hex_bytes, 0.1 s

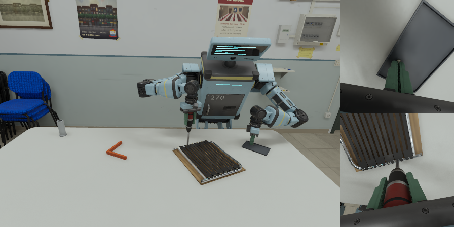R 122 476 1024, 0 100 1, -92 0 -40, 37. L 532 639 1082, -1 100 -1, -34 -1 -94, 2. Base. Camera 654, 1 38 92, 100 -2 0

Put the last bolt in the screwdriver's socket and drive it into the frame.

7F97FE7FE800800800C17800800800800800800F83800800800
